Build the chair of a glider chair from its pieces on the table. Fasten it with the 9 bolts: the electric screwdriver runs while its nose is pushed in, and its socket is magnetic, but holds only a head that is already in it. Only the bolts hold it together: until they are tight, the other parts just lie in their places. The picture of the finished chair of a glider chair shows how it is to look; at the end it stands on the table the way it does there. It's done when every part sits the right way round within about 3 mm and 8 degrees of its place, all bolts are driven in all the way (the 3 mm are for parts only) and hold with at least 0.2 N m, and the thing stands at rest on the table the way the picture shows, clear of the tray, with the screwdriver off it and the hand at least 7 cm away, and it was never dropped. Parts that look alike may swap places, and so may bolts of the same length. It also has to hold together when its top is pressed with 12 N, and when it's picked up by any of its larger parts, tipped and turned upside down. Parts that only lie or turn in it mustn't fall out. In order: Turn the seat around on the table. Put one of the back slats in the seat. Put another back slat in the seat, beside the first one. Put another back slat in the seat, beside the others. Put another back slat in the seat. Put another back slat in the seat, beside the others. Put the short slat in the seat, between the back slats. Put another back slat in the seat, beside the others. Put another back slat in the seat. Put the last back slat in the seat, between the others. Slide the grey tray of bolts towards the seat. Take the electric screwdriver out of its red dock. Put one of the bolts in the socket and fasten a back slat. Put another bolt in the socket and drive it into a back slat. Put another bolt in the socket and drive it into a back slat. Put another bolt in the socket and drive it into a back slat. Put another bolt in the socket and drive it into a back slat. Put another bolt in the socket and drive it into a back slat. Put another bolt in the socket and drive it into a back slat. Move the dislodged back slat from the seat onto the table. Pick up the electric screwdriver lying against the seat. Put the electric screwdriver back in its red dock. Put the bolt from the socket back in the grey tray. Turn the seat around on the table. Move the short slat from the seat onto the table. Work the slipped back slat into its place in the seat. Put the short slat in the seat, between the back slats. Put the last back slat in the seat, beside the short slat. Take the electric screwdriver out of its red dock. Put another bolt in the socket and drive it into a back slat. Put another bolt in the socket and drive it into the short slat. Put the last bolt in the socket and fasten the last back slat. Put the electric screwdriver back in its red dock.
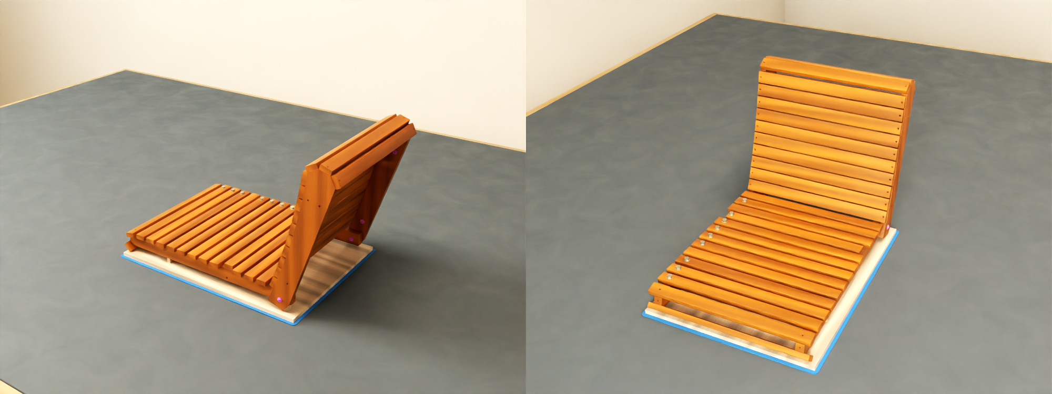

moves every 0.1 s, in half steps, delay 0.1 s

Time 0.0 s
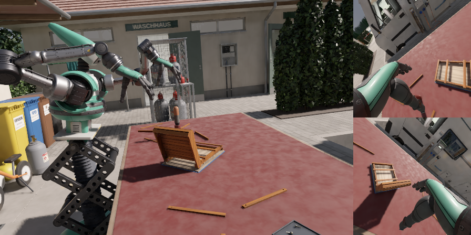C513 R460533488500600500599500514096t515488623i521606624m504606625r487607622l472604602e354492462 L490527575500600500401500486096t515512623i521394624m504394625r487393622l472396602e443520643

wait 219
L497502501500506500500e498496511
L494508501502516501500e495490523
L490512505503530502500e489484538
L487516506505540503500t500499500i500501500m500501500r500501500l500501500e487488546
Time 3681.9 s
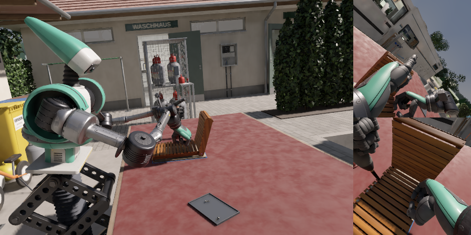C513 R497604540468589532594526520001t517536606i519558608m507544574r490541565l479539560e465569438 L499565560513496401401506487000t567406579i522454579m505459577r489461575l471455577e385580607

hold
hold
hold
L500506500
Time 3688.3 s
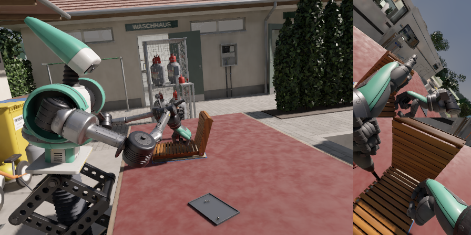C513 R497604540468589532594526520001t517536606i519558608m507544574r490541565l479539560e465569438 L499566561513497401401506487000t567406579i522454579m505459577r489461576l471455577e385581606

L498468499500500500500
L497474501
L497486501
L500494500500500500500
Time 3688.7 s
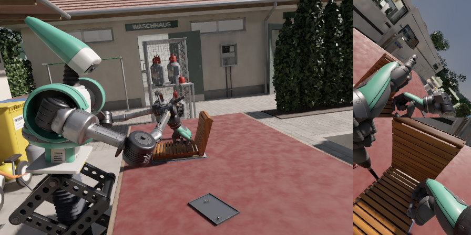C513 R497604540468589532594526520001t517536606i519558608m507544574r490541565l479539560e465568438 L499561561513497401401506487000t567406579i522454579m505459577r489461575l471455577e385578609

hold
L500498500
hold
hold
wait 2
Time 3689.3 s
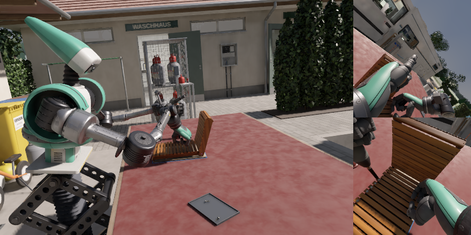C513 R498604540468589532594526520001t517536606i519558608m507544574r490541565l479539560e465569438 L499561561513496401401506487000t567406579i522454579m505459577r489461575l471455577e385578609

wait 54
R502498494497496501500 L498496499
R505498482491490503500 L498492499
R510500466483482503500 L500488500
R514502449477474506500 L500484500
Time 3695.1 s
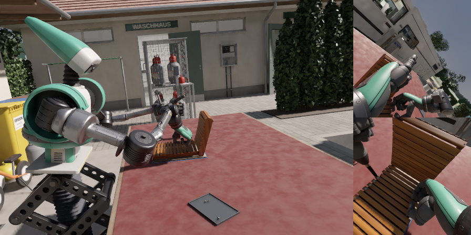C513 R498604538466590527593528523001t517536606i519558608m507544574r490541565l479539560e465568438 L499560561513496401401506487000t567406579i522454579m505459577r489461575l471455577e385578609

R521504432472466510500 L500482500
R526502417469458515500 L500480500
R527504408469452518500 L500480500500498500500
R527506403474448521500 L500480500
